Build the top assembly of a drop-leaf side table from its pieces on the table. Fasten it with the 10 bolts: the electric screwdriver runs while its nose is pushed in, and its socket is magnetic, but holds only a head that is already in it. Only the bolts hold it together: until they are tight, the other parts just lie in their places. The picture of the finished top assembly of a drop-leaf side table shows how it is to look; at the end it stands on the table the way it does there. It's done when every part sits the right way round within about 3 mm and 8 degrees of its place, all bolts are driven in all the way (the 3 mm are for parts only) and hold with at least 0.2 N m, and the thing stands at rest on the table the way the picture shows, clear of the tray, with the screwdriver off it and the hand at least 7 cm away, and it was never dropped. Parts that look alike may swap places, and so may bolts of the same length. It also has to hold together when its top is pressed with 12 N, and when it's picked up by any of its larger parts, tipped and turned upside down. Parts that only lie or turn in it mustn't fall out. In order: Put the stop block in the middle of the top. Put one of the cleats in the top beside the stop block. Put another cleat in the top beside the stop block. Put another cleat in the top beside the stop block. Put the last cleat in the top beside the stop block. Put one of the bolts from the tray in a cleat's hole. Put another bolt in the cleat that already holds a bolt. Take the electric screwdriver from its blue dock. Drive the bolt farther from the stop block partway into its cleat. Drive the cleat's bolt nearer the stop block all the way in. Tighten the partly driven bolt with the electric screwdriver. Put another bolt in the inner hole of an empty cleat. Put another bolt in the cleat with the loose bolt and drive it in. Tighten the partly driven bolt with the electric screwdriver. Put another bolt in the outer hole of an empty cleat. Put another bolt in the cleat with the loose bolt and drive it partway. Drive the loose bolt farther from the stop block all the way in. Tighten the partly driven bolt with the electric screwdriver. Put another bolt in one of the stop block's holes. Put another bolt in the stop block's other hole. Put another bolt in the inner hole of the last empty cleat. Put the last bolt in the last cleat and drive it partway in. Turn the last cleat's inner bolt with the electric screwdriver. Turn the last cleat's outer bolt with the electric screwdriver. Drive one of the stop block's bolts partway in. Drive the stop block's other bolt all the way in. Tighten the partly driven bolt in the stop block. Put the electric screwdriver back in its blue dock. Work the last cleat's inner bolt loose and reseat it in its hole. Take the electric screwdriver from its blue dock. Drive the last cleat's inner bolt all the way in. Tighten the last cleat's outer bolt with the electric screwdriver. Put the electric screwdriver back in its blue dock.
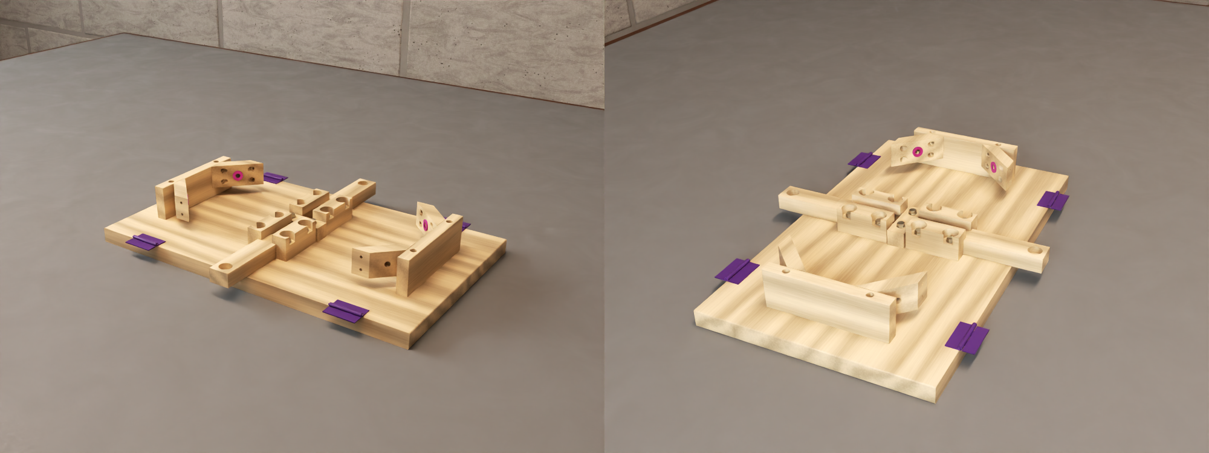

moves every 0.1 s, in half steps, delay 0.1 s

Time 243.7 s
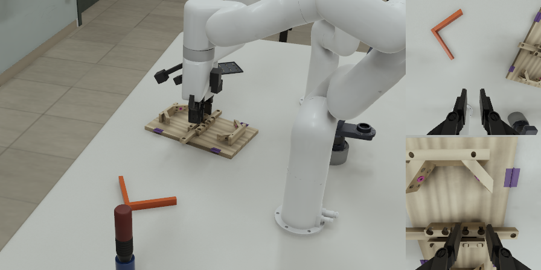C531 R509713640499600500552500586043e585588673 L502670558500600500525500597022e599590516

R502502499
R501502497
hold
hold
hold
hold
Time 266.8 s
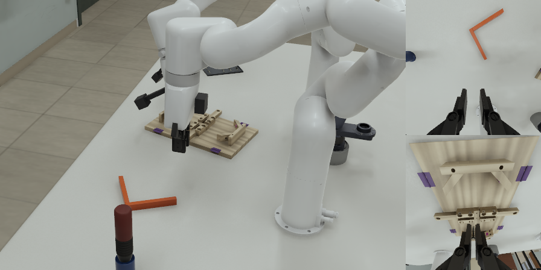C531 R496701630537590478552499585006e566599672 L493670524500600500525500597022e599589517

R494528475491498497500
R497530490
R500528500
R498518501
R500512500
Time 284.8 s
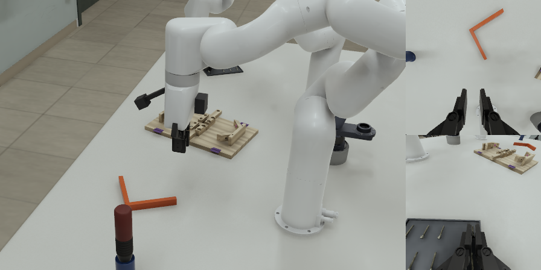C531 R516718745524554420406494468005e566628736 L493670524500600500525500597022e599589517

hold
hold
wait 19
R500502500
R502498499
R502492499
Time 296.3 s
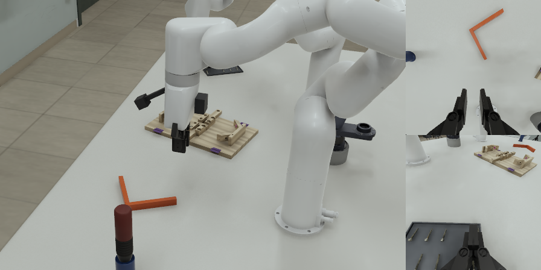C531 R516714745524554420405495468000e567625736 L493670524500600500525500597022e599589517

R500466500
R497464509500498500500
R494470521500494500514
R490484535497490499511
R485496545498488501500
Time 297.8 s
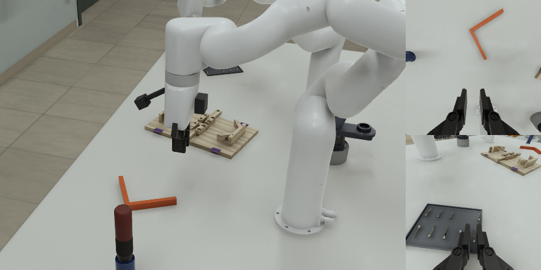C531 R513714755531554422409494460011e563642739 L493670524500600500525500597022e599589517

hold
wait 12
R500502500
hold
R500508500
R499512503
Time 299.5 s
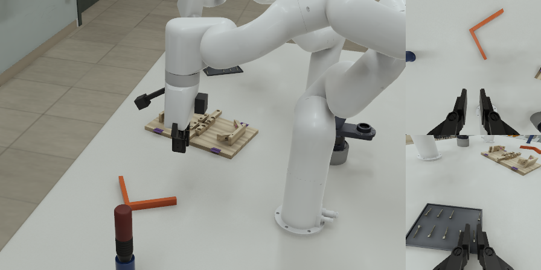C531 R513715755531554422409494460011e563642739 L493670524500600500525500597022e599589517

R499518503
R498518501500498500500
R498516501
R498510501
hold
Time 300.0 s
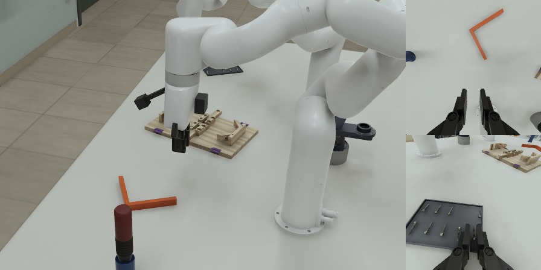C531 R513718755532554422409494459011e562646740 L493670524500600500525500597022e599589517

R500506500
hold
R500506500500500500489
hold
hold
hold
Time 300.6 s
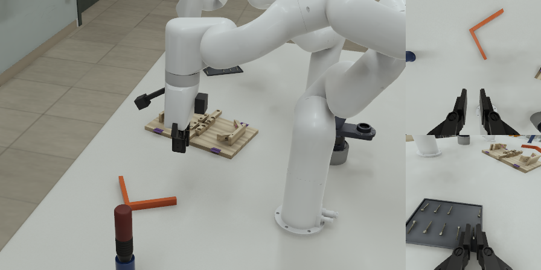C531 R512718755532553422409493458007e562647740 L493670524500600500525500597022e599589517

hold
hold
hold
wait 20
R505502503
R505498503
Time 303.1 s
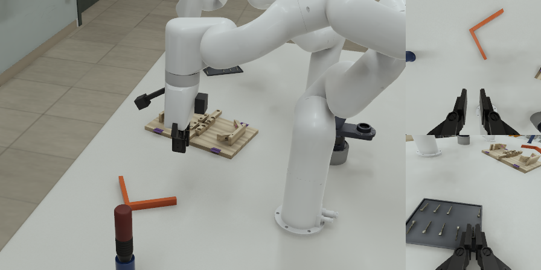C531 R512718755532553422409493459006e562647740 L493670524500600500525500597022e599589517

R503484503
R500464500
R497450497502502499500
R499454490503504495500
R498464473508508487500
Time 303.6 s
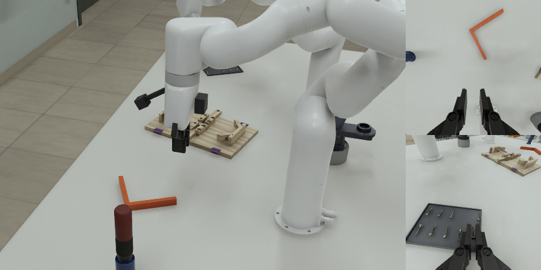C531 R513710755532554422408496460006e563640739 L493670524500600500525500597022e599589517

R494468454514512479500
R489470432525518471500
R494476414530528463500
R492472402535532459500e506392419
R492472402537534459500
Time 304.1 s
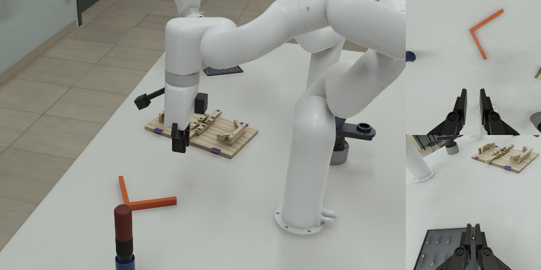C531 R511703737533561428406529481006e564617726 L493670524500600500525500597022e599589517

R490474394537536459500
R491478398540538460500
R487480393538540461500
R487482397539538463500
R491488398539542463500
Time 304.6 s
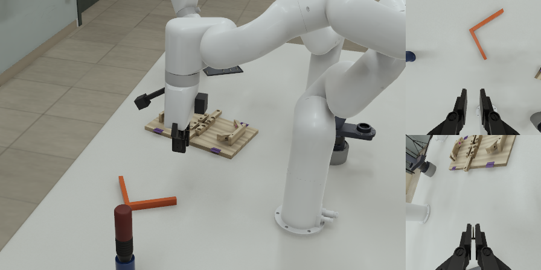C531 R508697710535571439424560526006e568600706 L493670524500600500525500597022e599589517

R491490398537542465500
R492494402538542467500
R490496401538544469500
R487498393541544470500
R489504397539546471500
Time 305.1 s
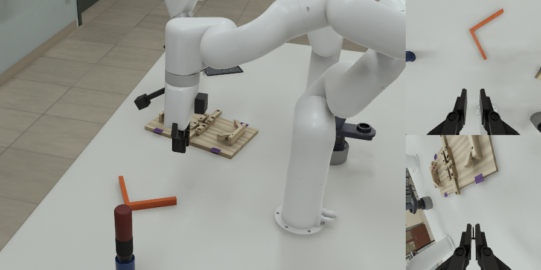C531 R505696686536579450457562566006e573594693 L493670524500600500525500597022e599589517

R487502393540548473500
R489504397540548475500
R489506397541548477500
R489510399539548477500
R490514396540548479500
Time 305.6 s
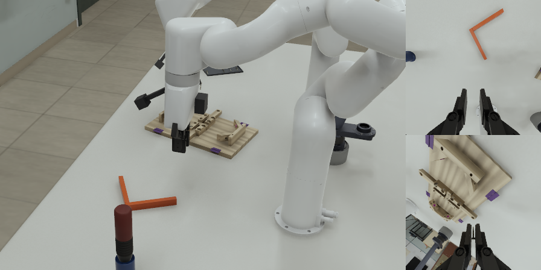C531 R502697659538585464506537593006e572593683 L493670524500600500525500597022e599589517

R492518400538548482500
R491518404537546484500
R492520423532540488500
R493520444523530493500
R496520461515520495500
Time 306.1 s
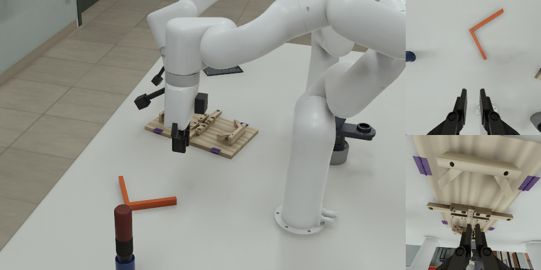C531 R499702635539589477547502588006e567598673 L493670524500600500525500597022e599589517

R495522478508510498500
R498528492
R500528500
R500518500
R498506501
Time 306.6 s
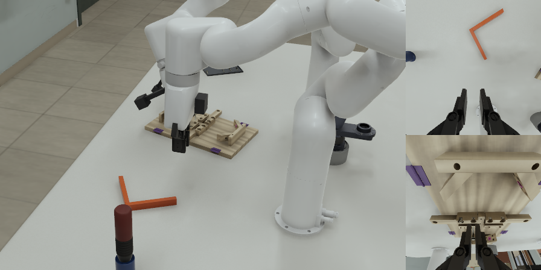C531 R499708632539590478551499586006e564600671 L493670524500600500525500597022e599589517

hold
hold
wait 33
R500502500
hold
R501506502
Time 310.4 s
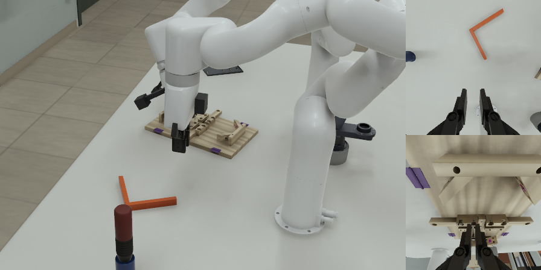C531 R499709632539590478551499586006e564600671 L493670524500600500525500597022e599589517

R501510502
R501512502
R501512502
R498508501
R501510502
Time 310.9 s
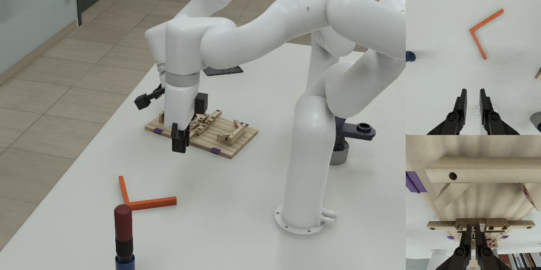C531 R499711632539589478551499586006e563601671 L493670524500600500525500597022e599589517

R498508501
R500506500
R500506500
R500504500
R502504499
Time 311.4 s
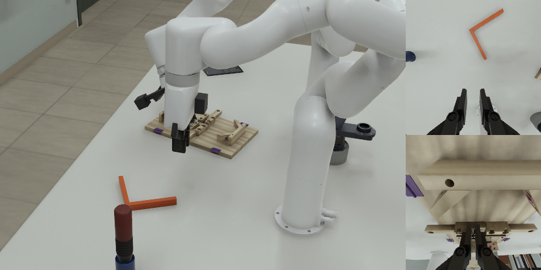C531 R499713632539590478551499586006e562602671 L493670524500600500525500597022e599589517

hold
R500500500
hold
hold
hold
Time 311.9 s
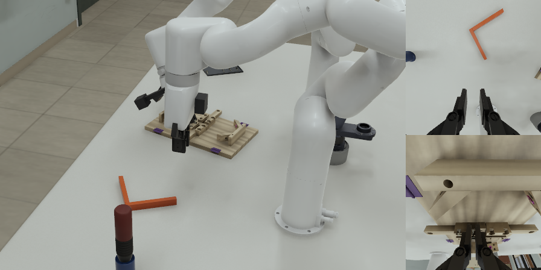C531 R499713632539590478551499586006e562602671 L493670524500600500525500597022e599589517

hold
hold
hold
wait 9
R500500500500500500515
R500500500500500500505
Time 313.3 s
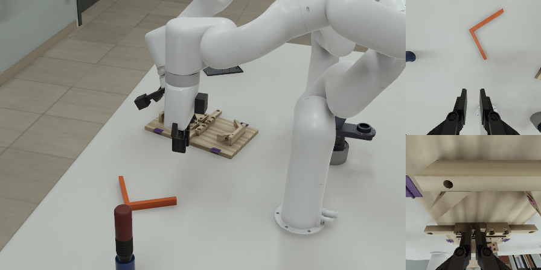C531 R499713632539590478551499586006e562602671 L493670524500600500525500597022e599589517

hold
hold
hold
hold
hold
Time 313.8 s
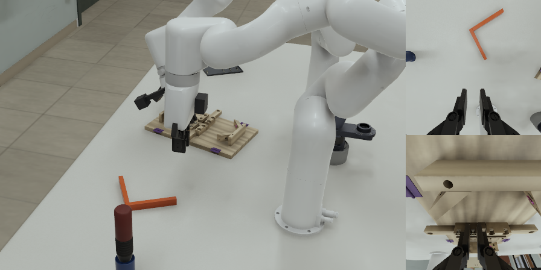C531 R499713632539590478551499586011e562602671 L493670524500600500525500597022e599589517

hold
hold
hold
hold
hold
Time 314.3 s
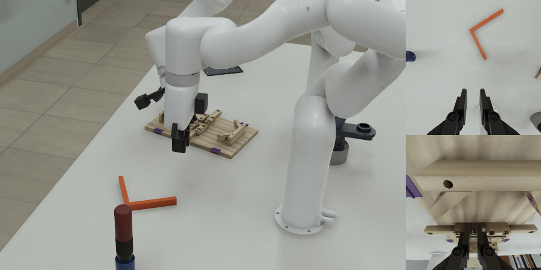C531 R499713632539590478551499586011e562602671 L493670524500600500525500597022e599589517

hold
hold
hold
hold
hold
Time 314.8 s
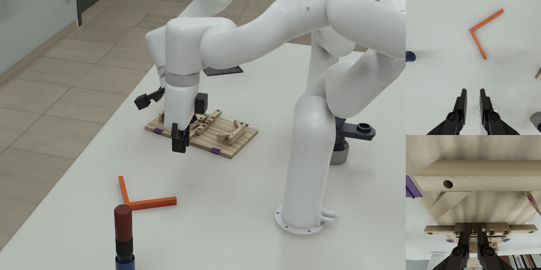C531 R499713632539590478551499586011e562602671 L493670524500600500525500597022e599589517

hold
hold
hold
hold
hold
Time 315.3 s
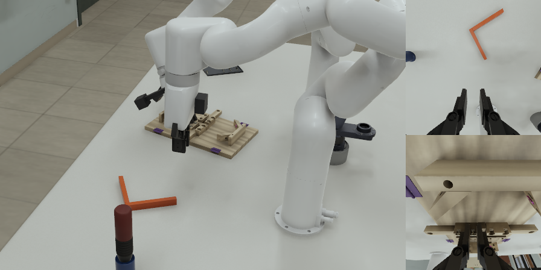C531 R499713632539590478551499586011e562602671 L493670524500600500525500597022e599589517

hold
hold
hold
hold
hold
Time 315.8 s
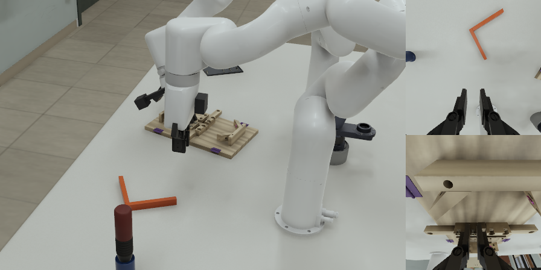C531 R499713632539590478551499586011e562602671 L493670524500600500525500597022e599589517

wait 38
L500500500500500500530
R500498500 L499498498
R500492500 L498496494500498500500
R500480500 L493490485500494500500
R501466502 L489484472500490500500
R506462498503500503500 L481472453500484500500
R513466496506500511500 L476462436500480500500
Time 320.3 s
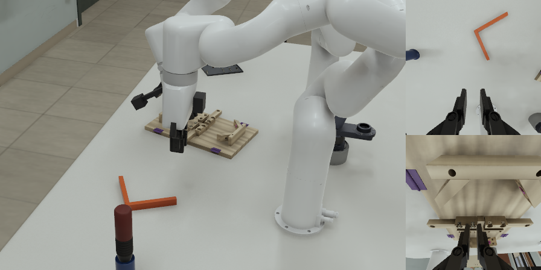C531 R499707633538590479551499586011e565599672 L491666518500600500518500598031e597589518

R533470483512500519500 L471458421500474500500
R548468479518500532500 L469460415500472500500
R567464466526500544500 L464460406500470500500
R578466463531500551500 L462462407500470500500
R587468458533498557500 L463468403499468498500
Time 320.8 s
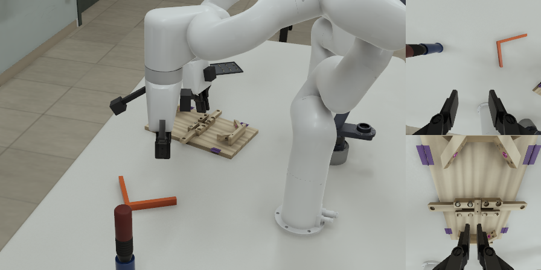C531 R512699626509600496552499586011e589587673 L482656496500600501493499600052e587585520

R587476458533498559500 L464472404500468500500
R585482458533500559500 L463476401500468500500
R584486459532500555500 L461480397498468501500
R568494468527500546500 L462486405498468501500
R547506477520498536500 L464490411500470500500
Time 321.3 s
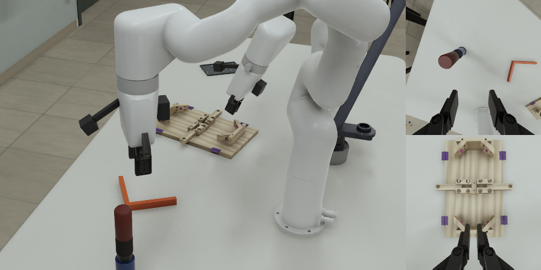C531 R534695616460589524552500586011e606583677 L472650468500600501462499592052e568583519

R524518488514500523500 L468498426500474500500
R510530497508500512500 L478508442500480500500
R495534506504500505500 L486516462498488501500
R494534506 L494528481498494501500
R491526505 L499536496
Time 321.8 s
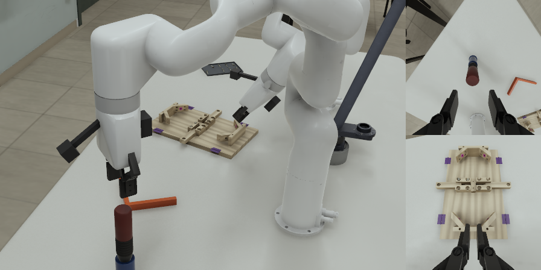C531 R535701615453583528551500586011e602584672 L467652457500600501451499587052e556584517

R495516504 L504538499
R498506501 L502528499
L500518500
L500508500
hold
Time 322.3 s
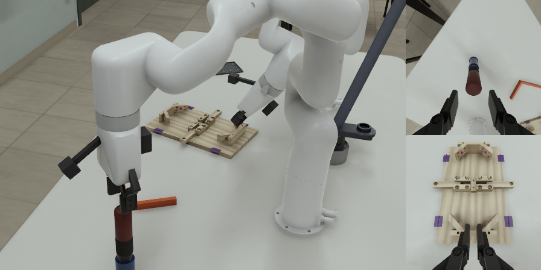C531 R535703616453584528551500586011e600585671 L468659457500600501451500587052e556584517

hold
hold
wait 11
L498502501
L498508501
L501518502
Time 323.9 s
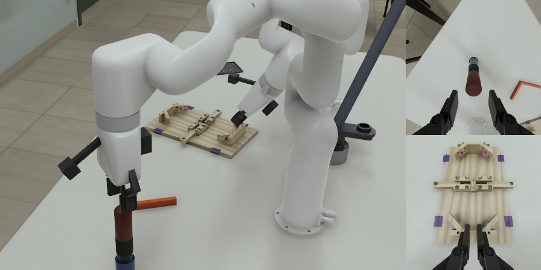C531 R535703616453584528551500586011e600585671 L467660457500600501451500587052e556584517

L501528502
L501534502
L500538500
L502538499
L502536499
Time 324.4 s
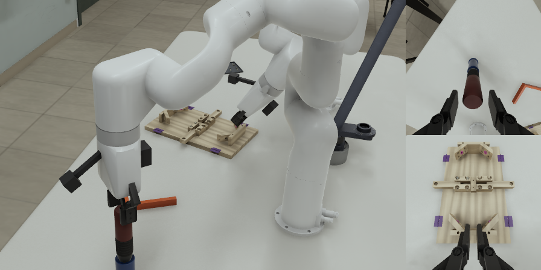C531 R535703616453584528551500586011e600585671 L467669457500600501451500587052e554585516

L503532501501500502500
L501526502
L500516500
hold
hold
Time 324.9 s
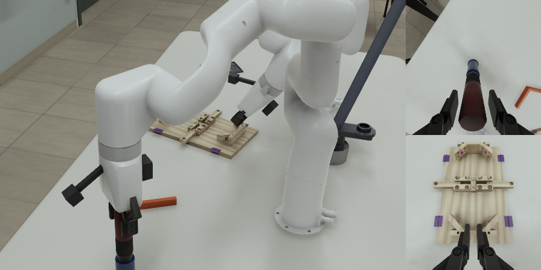C531 R535703616453584528551500586011e600585671 L468674458500600501451499587052e553585516

L500500500500500500460
L500500500500500500460
L500500500500500500460
hold
L500500500500500500460
L500500500500500500464
hold
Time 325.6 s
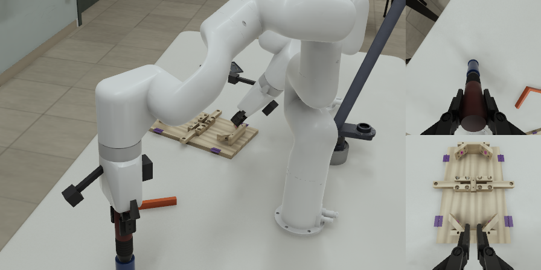C531 R535703616453584528551500586011e600585671 L468674457500600501451499587034e553585516

hold
hold
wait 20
R498500501 L500498500
R498502501 L500492500
R496506501 L500478500
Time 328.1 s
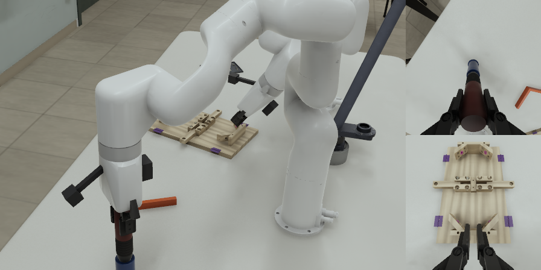C531 R534703616453584528551500586011e600585671 L468674457500600501451499587034e554585516

R499512503 L500452500
R497514503 L497428499
R498516501 L497418499
R496514501 L498414501
R498510501 L500412500
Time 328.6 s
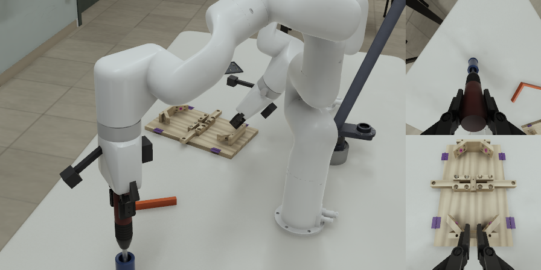C531 R534707616453584528551500586011e598585669 L468657458500600501451499587034e557584517

R499506503 L500414500
R501506502 L500420500
R501506502 L498418501
R501506502 L499422503
R501508504 L503432510
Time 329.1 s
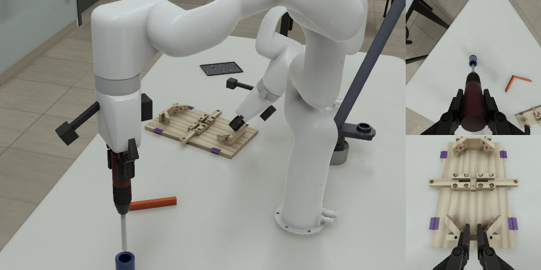C531 R534708616453584528551500586011e597586668 L468638458500600501451499587034e557584517

R502510506 L506450527
R502512506 L512470551
L514480577
L517484593
L517486606
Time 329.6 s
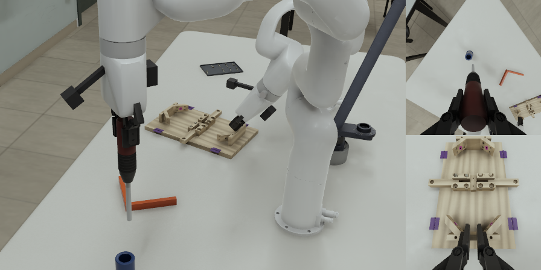C531 R534708616452583528551501586011e597586669 L471628473499600501451499587034e565583519

L518490612
L520490611
L520492611
L520494615
L518496612
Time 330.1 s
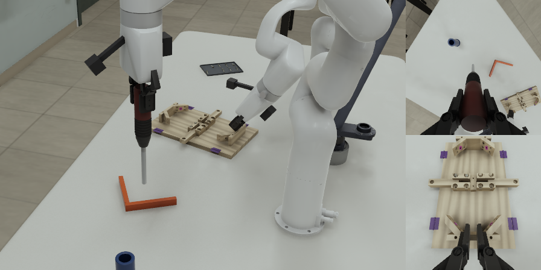C531 R534708616452583528551501586011e597586668 L476627502500600501451499587034e579584521

L519498614
L518500612
L518502610
L518502612
L521506615
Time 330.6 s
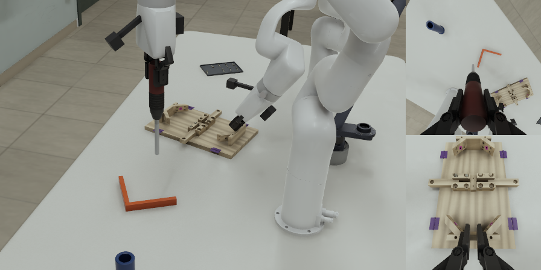C531 R534708616452583528551501586011e597586668 L481627531499600501451499587034e585585522

L523508614
L522510617
L520512611
L518518610
L519520607
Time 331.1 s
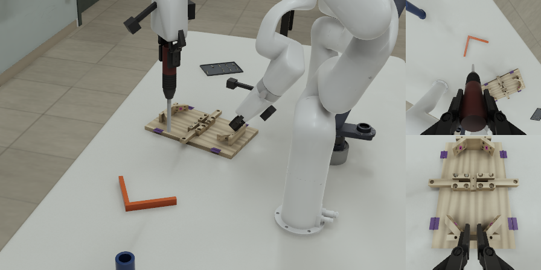C531 R534708616452583528551501586011e597586668 L486630558500600501451499587034e585585523

L520522605
L523522606
L523524608
L524526610
L523528608
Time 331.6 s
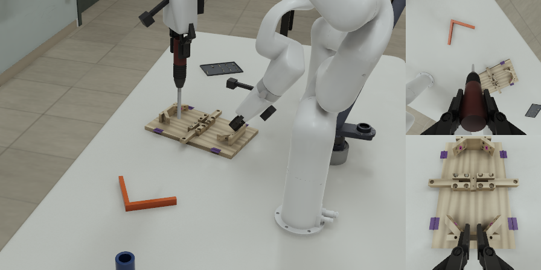C531 R534708616452583528551501586011e597586669 L493637588500600501450499587034e579584526

L523528608
L522530604
L519530601502500499500
L516530598
L514532584
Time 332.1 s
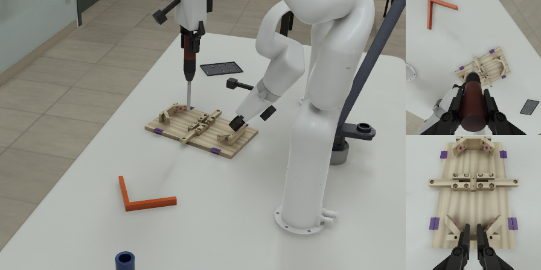C531 R534708616452583528551501586011e597586669 L498646615500600501450499587034e566583532

L512532563
L507534542
L502538518
L502542506
L503538501
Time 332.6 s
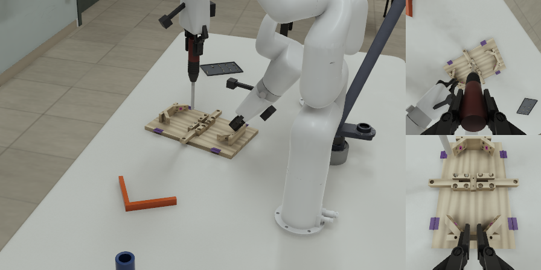C531 R534708616452583528551501586011e597586669 L500654625500600501450499587034e559584536

L500526500
L499518498
L499508498
hold
hold
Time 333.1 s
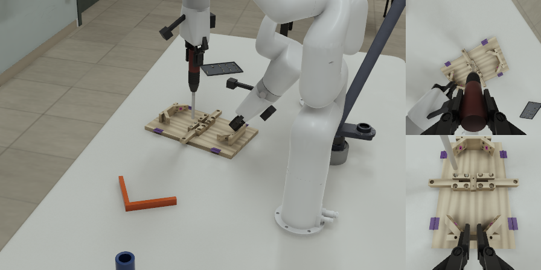C531 R534708616452583528551501586011e597586669 L500660625500600501451499587034e559585536

hold
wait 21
L498500501
L497502499
R502514506 L497506499
L497508499
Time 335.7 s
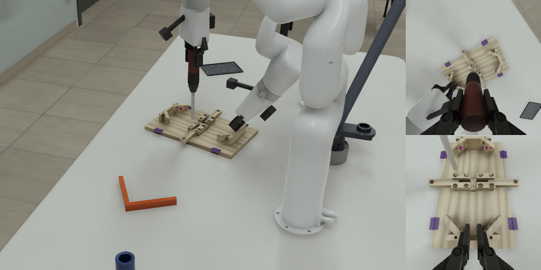C531 R534708616452583528551501586011e597586669 L500661625500600501451499587034e559585536

L496510499
L496510499
L497510499
L499510496
L499510496
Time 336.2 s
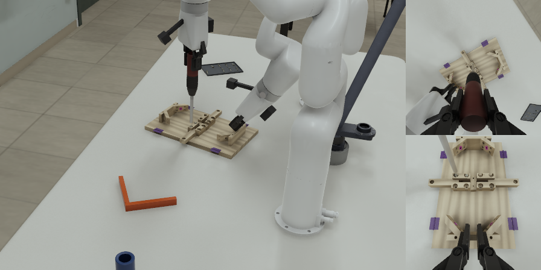C531 R534708616452583528551501586011e597586668 L499664624500600501451499587034e558585536

L497506499
L498504501
hold
L500502500
L500502500
